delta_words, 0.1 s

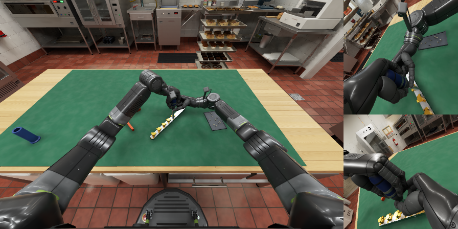R 8 473 456, -82 31 -48, -50 0 87, 6, tips 15 31 124, 16 61 125, 7 45 63, -10 43 56, -22 42 51. L 8 446 455, 2 100 0, -71 2 -71, 25, tips 16 -25 124, 24 -65 125, 7 -66 125, -10 -43 56, -22 -41 51. Base. Head 0 46. Camera 591, 0 76 65, 100 0 0

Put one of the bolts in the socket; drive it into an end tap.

R right 1 close 6t504531487i506471485m500500500r500500500l500500500 L left 1 down 3 near 1 tipaway 0 close 15t504468488i497517494m499516493r500500500l500500500 B500500500
